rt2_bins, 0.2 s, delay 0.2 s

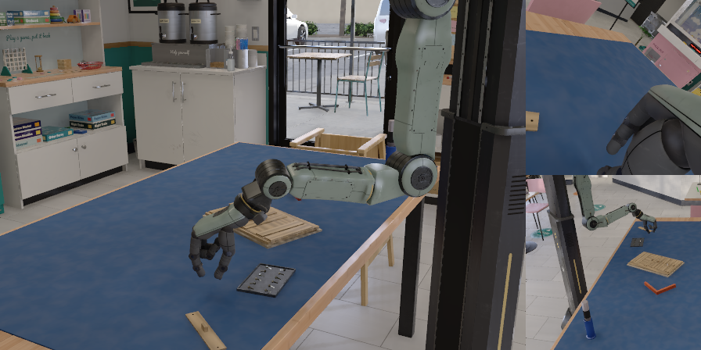R 562 -11 52, 9 -3 -100, 93 -37 9, 8, tips 19 37 149, 21 76 150, 8 53 90, -13 48 79. Base. Camera 741 1207 637, -23 -93 -28, -97 24 -1

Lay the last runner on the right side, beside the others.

0 137 164 128 130 127 151 237 128 128 128 128 128 128 128 128 128 128 128 128 128 128 128
